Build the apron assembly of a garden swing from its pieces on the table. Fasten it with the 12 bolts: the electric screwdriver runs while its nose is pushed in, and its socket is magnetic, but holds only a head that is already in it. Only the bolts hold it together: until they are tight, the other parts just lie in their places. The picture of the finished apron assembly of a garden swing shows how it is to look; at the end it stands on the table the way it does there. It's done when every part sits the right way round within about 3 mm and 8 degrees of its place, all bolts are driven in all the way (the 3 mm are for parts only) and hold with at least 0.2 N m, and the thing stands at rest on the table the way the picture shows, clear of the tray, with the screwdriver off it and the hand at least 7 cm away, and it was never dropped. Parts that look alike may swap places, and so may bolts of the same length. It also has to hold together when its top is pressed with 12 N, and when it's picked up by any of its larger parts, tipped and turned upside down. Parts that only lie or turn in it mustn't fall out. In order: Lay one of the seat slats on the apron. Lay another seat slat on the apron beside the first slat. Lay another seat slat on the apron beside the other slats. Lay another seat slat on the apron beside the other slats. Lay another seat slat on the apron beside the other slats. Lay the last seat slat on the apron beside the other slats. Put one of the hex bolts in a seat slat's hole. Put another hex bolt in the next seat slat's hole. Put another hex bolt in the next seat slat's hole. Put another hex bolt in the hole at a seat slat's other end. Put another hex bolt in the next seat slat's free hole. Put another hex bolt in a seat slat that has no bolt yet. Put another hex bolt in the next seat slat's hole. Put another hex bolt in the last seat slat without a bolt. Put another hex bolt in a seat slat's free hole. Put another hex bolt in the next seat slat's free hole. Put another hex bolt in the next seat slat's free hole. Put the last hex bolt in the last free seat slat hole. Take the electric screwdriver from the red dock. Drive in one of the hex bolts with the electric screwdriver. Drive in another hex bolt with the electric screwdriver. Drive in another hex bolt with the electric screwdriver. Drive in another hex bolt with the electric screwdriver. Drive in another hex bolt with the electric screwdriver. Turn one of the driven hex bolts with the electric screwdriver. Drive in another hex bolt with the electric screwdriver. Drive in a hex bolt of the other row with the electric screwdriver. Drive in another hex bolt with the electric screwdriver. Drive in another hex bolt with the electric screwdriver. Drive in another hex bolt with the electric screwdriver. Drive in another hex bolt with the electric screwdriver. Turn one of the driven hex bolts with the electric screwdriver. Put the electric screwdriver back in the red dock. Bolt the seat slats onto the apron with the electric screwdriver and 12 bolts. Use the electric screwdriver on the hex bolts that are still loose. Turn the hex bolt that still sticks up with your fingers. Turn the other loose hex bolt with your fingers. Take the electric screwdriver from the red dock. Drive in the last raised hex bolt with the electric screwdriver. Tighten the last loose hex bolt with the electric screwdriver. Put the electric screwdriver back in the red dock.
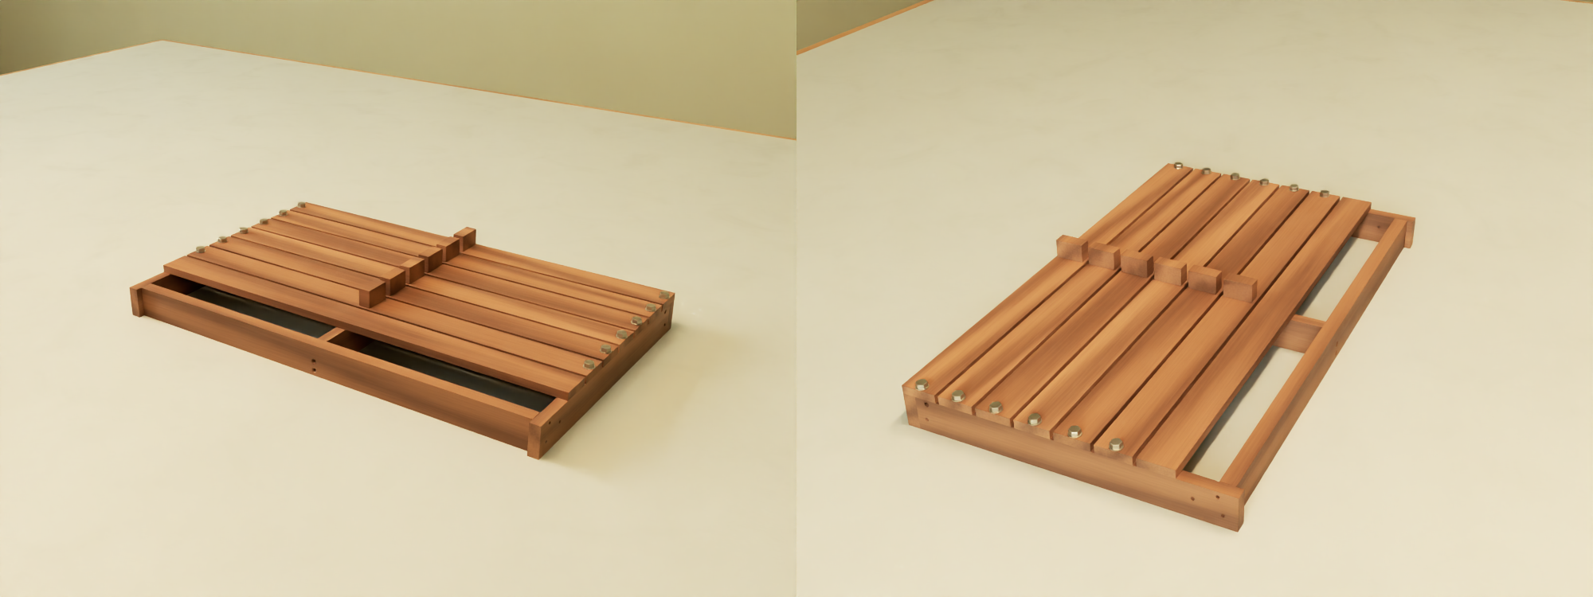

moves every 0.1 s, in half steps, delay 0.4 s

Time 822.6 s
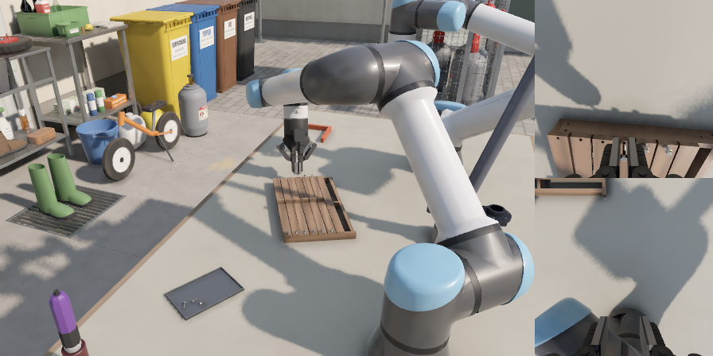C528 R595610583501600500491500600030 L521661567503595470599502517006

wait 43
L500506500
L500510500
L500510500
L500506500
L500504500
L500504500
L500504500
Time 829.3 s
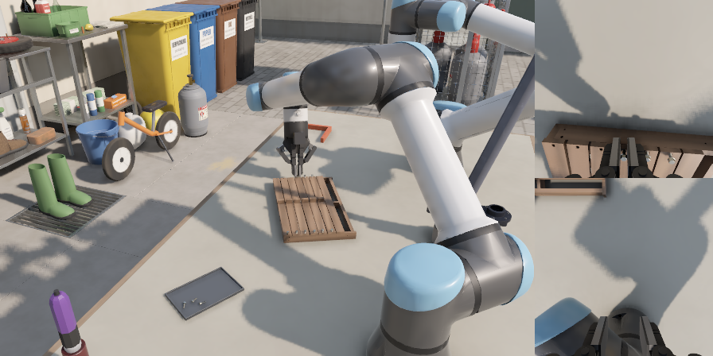C528 R595610583501600500491500600030 L521663567503595469599502517006

L500500500
hold
hold
hold
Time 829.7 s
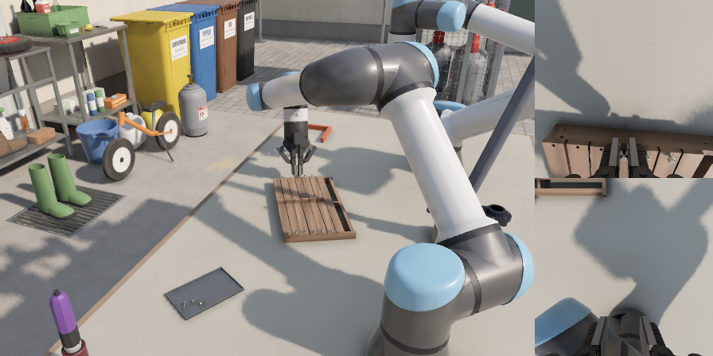C528 R595610583501600500491500600030 L521663567503595469599502517020

hold
hold
hold
hold
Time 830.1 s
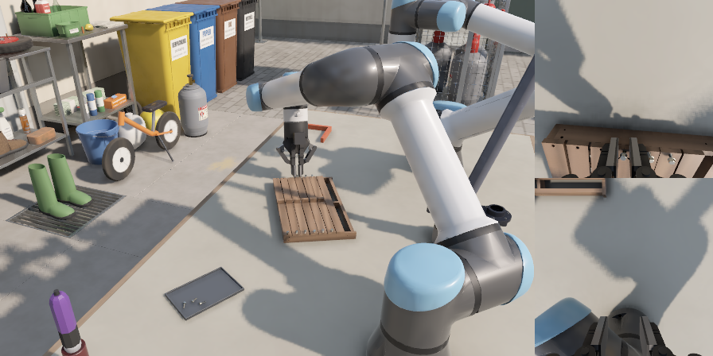C528 R595610583501600500491500600030 L521663567503595469599502517010

hold
hold
hold
hold
